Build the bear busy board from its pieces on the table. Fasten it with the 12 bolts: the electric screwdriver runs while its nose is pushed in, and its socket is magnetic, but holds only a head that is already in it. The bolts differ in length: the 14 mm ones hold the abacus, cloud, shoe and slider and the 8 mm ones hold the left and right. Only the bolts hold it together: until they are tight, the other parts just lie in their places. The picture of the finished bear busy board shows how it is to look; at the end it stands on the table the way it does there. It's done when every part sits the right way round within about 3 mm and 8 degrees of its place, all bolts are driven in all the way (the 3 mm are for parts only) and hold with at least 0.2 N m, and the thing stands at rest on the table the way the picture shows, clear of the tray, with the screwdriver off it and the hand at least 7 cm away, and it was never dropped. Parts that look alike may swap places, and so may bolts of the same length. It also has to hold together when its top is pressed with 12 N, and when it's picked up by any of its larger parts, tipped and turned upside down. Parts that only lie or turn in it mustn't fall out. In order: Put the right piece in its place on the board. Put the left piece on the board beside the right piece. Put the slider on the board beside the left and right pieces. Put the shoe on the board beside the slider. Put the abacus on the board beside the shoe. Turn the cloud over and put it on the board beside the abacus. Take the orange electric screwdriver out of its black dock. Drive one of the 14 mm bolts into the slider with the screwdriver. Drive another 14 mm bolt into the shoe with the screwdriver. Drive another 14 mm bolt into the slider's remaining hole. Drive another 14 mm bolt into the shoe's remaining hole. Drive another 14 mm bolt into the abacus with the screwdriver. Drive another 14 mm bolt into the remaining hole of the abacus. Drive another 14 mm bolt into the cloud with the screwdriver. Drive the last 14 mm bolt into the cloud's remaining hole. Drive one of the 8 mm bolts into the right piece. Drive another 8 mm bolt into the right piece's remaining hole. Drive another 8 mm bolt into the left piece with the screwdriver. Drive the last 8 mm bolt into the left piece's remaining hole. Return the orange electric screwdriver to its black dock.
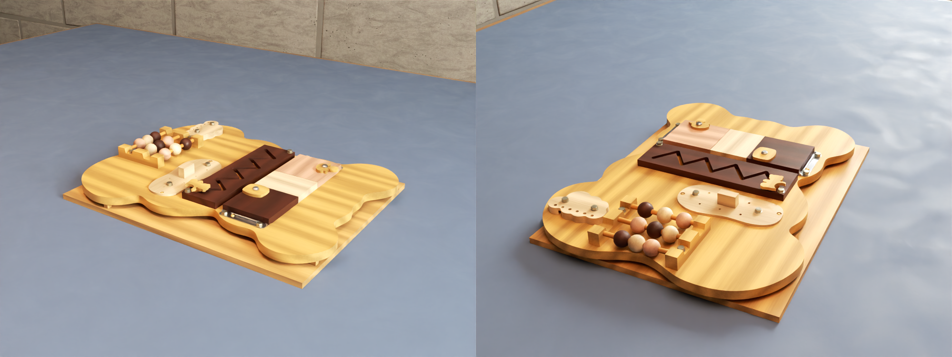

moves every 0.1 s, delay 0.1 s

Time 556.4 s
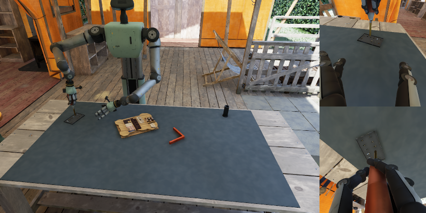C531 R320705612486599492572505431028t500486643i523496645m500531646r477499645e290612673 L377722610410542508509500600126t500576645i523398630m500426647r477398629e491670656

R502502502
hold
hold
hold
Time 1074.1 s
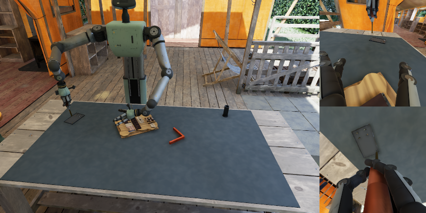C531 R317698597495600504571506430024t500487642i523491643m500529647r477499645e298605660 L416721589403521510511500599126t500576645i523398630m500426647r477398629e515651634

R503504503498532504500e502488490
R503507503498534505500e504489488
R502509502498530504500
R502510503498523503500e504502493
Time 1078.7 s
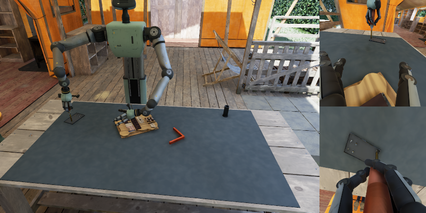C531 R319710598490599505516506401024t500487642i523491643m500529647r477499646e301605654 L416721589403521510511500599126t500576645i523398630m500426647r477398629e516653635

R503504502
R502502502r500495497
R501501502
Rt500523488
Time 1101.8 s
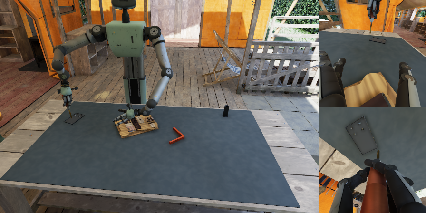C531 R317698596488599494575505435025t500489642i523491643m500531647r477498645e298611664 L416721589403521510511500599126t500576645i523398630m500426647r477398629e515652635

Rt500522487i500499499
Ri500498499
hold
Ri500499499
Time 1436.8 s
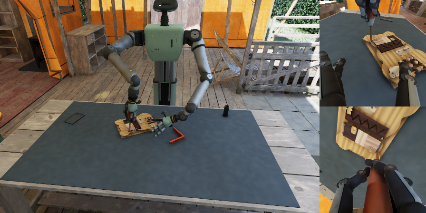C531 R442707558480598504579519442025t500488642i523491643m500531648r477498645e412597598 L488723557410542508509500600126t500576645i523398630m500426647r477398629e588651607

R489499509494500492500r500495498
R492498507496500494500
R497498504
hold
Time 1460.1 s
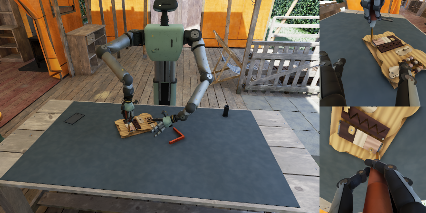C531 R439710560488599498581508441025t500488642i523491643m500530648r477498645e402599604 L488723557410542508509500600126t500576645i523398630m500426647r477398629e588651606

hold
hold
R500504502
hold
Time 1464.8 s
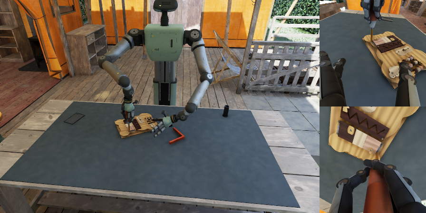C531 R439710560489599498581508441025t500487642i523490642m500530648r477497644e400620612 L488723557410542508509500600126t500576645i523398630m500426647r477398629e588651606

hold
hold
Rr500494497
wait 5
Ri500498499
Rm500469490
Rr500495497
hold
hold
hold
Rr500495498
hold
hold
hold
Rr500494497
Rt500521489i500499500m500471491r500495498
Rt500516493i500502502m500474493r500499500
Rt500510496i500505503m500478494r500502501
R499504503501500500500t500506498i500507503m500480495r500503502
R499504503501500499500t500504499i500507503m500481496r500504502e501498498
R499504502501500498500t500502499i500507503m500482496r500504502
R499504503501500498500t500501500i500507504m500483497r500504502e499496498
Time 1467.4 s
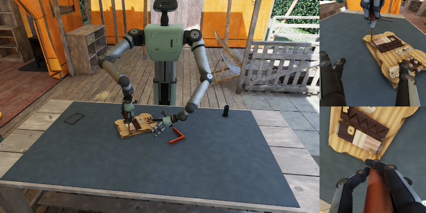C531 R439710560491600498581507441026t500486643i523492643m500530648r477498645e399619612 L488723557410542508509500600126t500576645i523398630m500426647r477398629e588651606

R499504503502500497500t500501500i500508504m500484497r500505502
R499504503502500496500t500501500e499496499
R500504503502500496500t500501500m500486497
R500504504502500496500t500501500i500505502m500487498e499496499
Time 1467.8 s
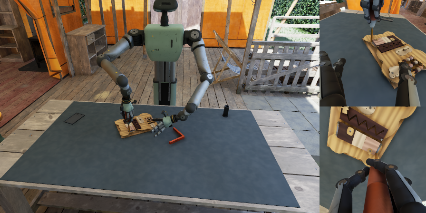C531 R439710559495600499581503441027t500485643i523495645m500529648r477498645e397617612 L488723557410542508509500600126t500576645i523398630m500426647r477398629e588651606

R500504504502500496500t500501500
R501504504502499497500i500503501m500488498e500497498
Rm500489498
R502504504502500499500i500501500r500506502
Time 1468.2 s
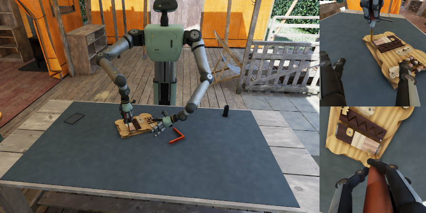C531 R439711559499600500581501441027t500483644i523496645m500528648r477498645e396614612 L488723557410542508509500600126t500576645i523398630m500426647r477398629e588651607

Rm500490498
hold
Ri500501500
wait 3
Ri500500501
hold
hold
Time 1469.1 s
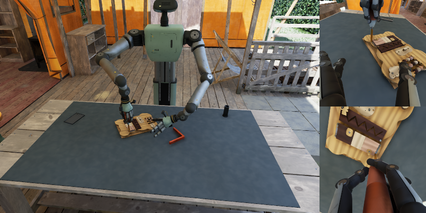C531 R439711559499600500581501441027t500483644i523496645m500528648r477498645e396614612 L488723557410542508509500600126t500576645i523398630m500426647r477398629e588651607

Rt500502500
Ri500500499
hold
Rt500502499
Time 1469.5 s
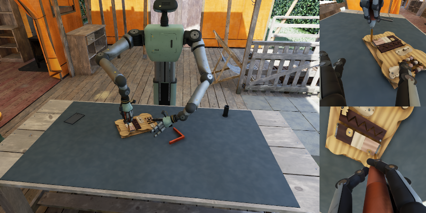C531 R439711559499600500581501441027t500483644i523495645m500528648r477498645e396614612 L488723557410542508509500600126t500576645i523398630m500426647r477398629e588651607

Rm500491499
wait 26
R501503505t500505498i500498499m500490498r500505502
R500500505t500515494i500494497m500485497r500501500
R500498504502499498500t500524487i500489493m500479494r500495497e502494497
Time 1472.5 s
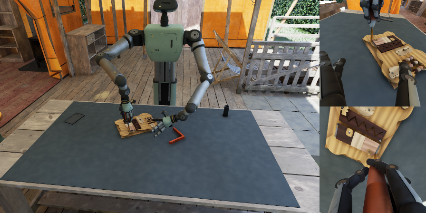C531 R439710560499600500581501441027t500483644i523495644m500528648r477498644e396614612 L488723557410542508509500600126t500576645i523398630m500426647r477398629e588651607

R496499502504499495500t500528484i500487492m500476493r500492496e500490498
R491500498505500491500i500489493m500475492
R487503497507500487500i500494496r500494497
R485504496508500484500i500497498
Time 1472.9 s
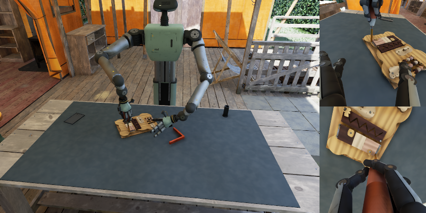C531 R436710559508600505581496441025t500485643i523488640m500527648r477496643e394612613 L488723557410542508509500600126t500576645i523398630m500426647r477398629e588651606

R484505495508499484500t500527484i500498499m500474492
R485507495508499484500
R488507496507500486500e520503484
R491506498505500489500
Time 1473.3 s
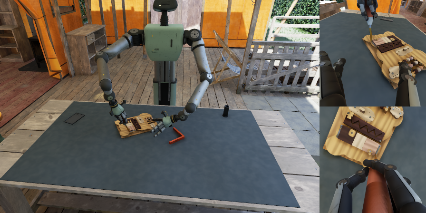C531 R429712556532594515578483440025t500485643i523489640m500528648r477496643e398613611 L488723557410542508509500600126t500576645i523398630m500426647r477398629e588651606

R495500500503499494500
R500495502i500498499r500495498
R503487503e499489498
R502478503i500498500
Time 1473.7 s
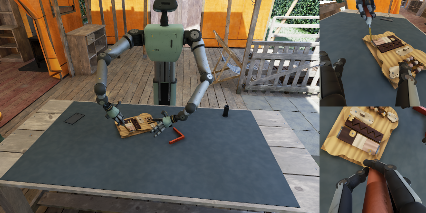C531 R427712555539590518577479440025t500485643i523489640m500528648r477496643e399611609 L488723557410542508509500600126t500576645i523398630m500426647r477398629e588651607

R501474502e494480499
R501476502
R500484501e499488498
Le495497498
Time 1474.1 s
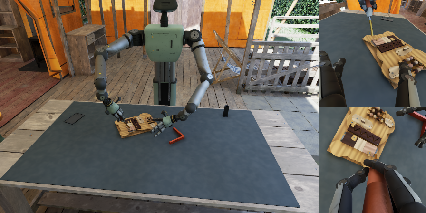C531 R428703555539590519577479440025t500485643i523489641m500528648r477496644e395604610 L488723557410542508509500600126t500576645i523398630m500426647r477398629e589652607

R501498501
hold
hold
hold
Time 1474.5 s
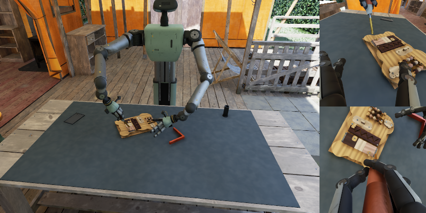C531 R428703555539590519577480440025t500485643i523489641m500528648r477496644e396604609 L488723557410542508509500600126t500576645i523398630m500426647r477398629e588651607

Ri500498499
hold
hold
hold
hold
Ri500499499r500495498
hold
hold
Rm500473491
Rt500528483i500499500
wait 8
Ri500499500
hold
hold
Rr500496498
Ri500499499
hold
hold
hold
hold
hold
Ri500500501
hold
hold
Ri500499499
hold
hold
hold
hold
hold
hold
hold
Ri500500501
hold
Rr500497499
Ri500499499
hold
Rr500496498
hold
hold
hold
Ri500501500
hold
hold
hold
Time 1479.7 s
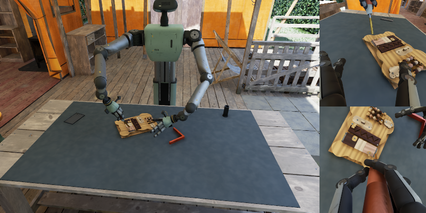C531 R428703555539590519577480440025t500486643i523491643m500528648r477497645e396604609 L488723557410542508509500600126t500576645i523398630m500426647r477398629e588651607

hold
Rr500497499
hold
hold
Ri500501501m500472490r500496498
hold
hold
hold
hold
hold
hold
hold
hold
hold
hold
hold
Rr500497499
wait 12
Ri500501501
hold
hold
hold
hold
hold
hold
Rt500528482
hold
hold
hold
hold
B500498500
B498490500
B496480499
B494469499
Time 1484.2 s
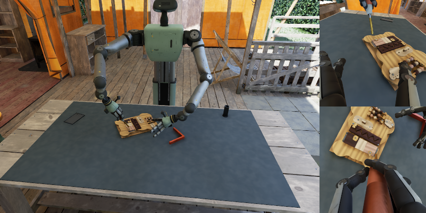C531 R425702556538591519577480440025t500486643i523491643m500528648r477497645e392604611 L485723558409542508509500600126t500576645i523398630m500426647r477398629e584651608

B492460498
B490452498
B489446498
B489441498
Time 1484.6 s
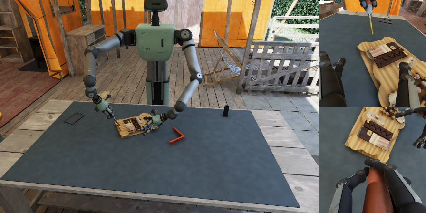C531 R403703563539590519577480439025t500486643i523491643m500528648r477497645e371604617 L463723564410542509510500600126t500576645i523398630m500426647r477398629e564651613

B488438497
B488437497
B488439497
B488441497
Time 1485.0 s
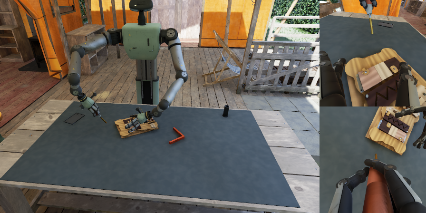C531 R374703572539590518576480439025t500486643i523491643m500528648r477497645e343604626 L434723572410542510511500599126t500576645i523398630m500426647r477398629e536651620

B489445498
B490450498
B492458498
Rt500528483 B493466498
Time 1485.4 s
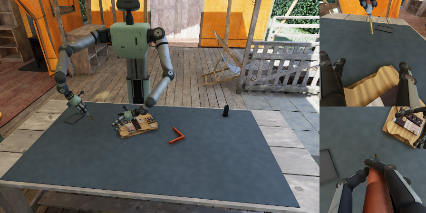C531 R352703579539590518576479438025t500486643i523491643m500528648r477497645e321604633 L412723579410542510511500599126t500576645i523398630m500426647r477398629e514651626

B495475499
B497486500
hold
hold
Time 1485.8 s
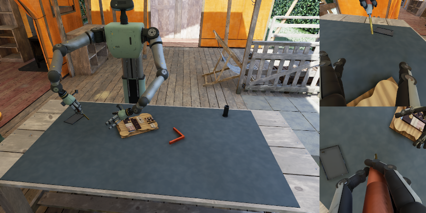C531 R344703581539590518576479438025t500486643i523491643m500528648r477497645e314604636 L404723581410542510511500599126t500576645i523398630m500426647r477398629e507651629

hold
hold
hold
hold
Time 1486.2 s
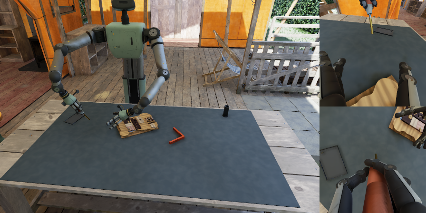C531 R345703581539590518576480438025t500486643i523491643m500528648r477497645e315604636 L405723581410542510511500599126t500576645i523398630m500426647r477398629e507651629

hold
hold
hold
hold
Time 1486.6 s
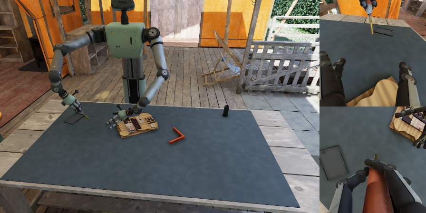C531 R345703581539590518576480438025t500486643i523491643m500528648r477497645e314604636 L405723581410542510511500599126t500576645i523398630m500426647r477398629e507651629

hold
hold
hold
hold
R500498503500501501500
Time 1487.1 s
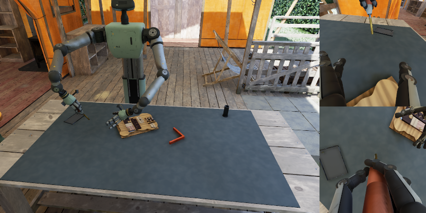C531 R345703581539590518576480438025t500486643i523491643m500528648r477497645e315604636 L405723581410542510511500599126t500576645i523398630m500426647r477398629e507651629

R498497506500502502500
R494497513500504504500
R489498520501507506500
R485498528501510508500
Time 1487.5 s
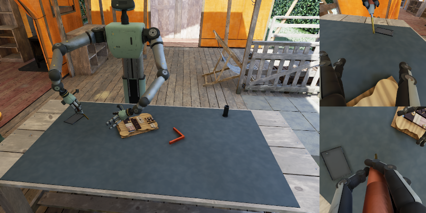C531 R342703586535592517573485433025t500486643i523491643m500528648r477497645e309603641 L405723581410542510511500599126t500576645i523398630m500426647r477398629e507651629

R481497536501514511500
R479496541500516513500
R479497540500516513500
R479497539500516512500
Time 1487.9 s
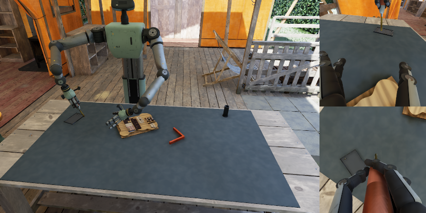C531 R333702602520597511557497418025t500486643i523491643m500528648r477497645e296601658 L405723581410542510511500599126t500576645i523398630m500426647r477398629e507651629

R478497540499517512500
R478497539498517512500
R479497538498516511500
R482501534498514510500
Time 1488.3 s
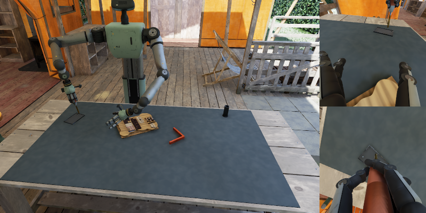C531 R322702619504600505534503406025t500486643i523491643m500528648r477497645e288599675 L405723581410542510511500599126t500576645i523398630m500426647r477398629e507651628

R486506528498511508500i500499500
R490508520498509506500
R494508513499505504500
R497506507499502502500
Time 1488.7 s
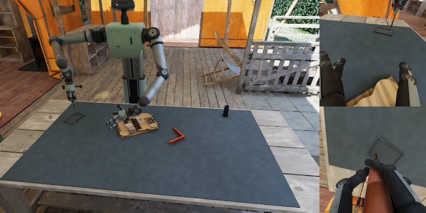C531 R317706628495600502521503402025t500486643i523491643m500528648r477498645e287600682 L405723581410542510511500599126t500576645i523398630m500426647r477398629e507651628

R499505504
R500502502
Re501498495
R502498501i500499499
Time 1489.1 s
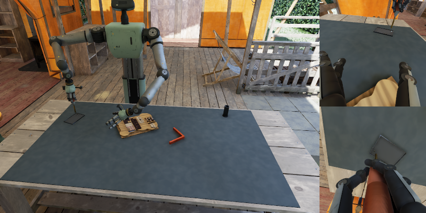C531 R316708629495600502520503402025t500486643i523491643m500528648r477498645e286599682 L405723581410542510511500599126t500576645i523398630m500426647r477398629e507651628

hold
Rt500527483
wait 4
Ri500501500
hold
hold
hold
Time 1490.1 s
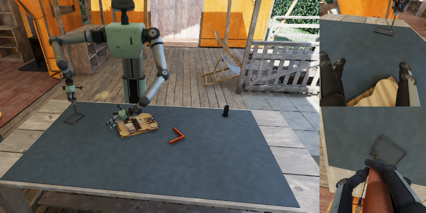C531 R316708629495600502520503402025t500486643i523491642m500528648r477498645e286599682 L405723581410542510511500599126t500576645i523398630m500426647r477398629e507652628

Ri500500501
hold
hold
hold
Ri500499499
hold
hold
hold
Ri500501500
hold
hold
hold
hold
hold
Ri500501501
Rm500471489
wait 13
R503500502
R505503503501501500500
R506506504
R506507504501500500500
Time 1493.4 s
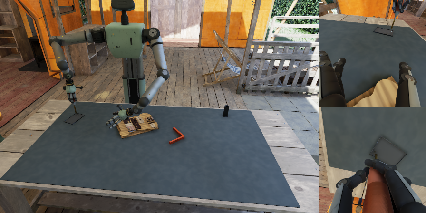C531 R317709630495600503520504402025t500486643i523491643m500529648r477498645e287600681 L405723581410542510511500599126t500576645i523398630m500426647r477398629e507652628

R505506503
R503504501
R502501501
hold
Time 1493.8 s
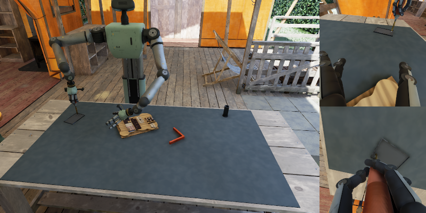C531 R319712630495600504520505402025t500486643i523491643m500529648r477498645e287601679 L405723581410542510511500599126t500576645i523398630m500426647r477398629e507652628

R501499501
hold
R501498501
hold
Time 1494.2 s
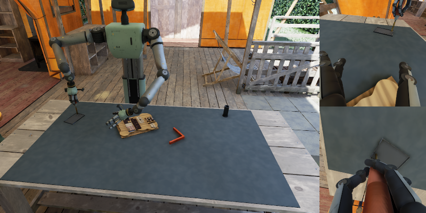C531 R319713630495600504520505402025t500486643i523491643m500529648r477498645e287601679 L405723581410542510511500599126t500576645i523398630m500426647r477398629e507652628

hold
Rr500496498
hold
R501499501
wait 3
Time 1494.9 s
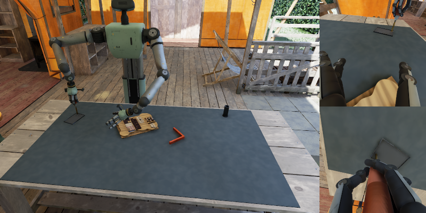C531 R319713630495600504520505402025t500486643i523491643m500529648r477497644e287601679 L405723581410542510511500599126t500576645i523398630m500426647r477398629e507652628

hold
hold
hold
R500499500
R500500500
Rm500471490
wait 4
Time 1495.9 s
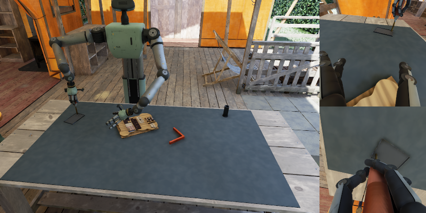C531 R318713630495600504520505402025t500486643i523491642m500528648r477497644e287602679 L405723581410542510511500599126t500576645i523398630m500426647r477398629e507652628

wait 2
R501501498500495500500
R500502496501489500500
R500501492500480500500
R501500488500472500500
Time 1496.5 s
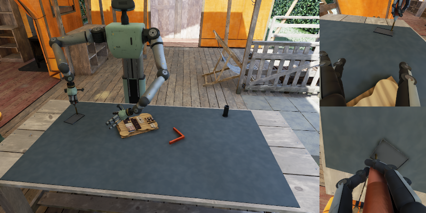C531 R318713629495600504531506405025t500486643i523491642m500528648r477497644e288602678 L405723581410542510511500599126t500576645i523398630m500426647r477398629e507652628

R501500485500467500500
R500499483499465500500
R500499482499463500500e504498488
R500499481499463500500
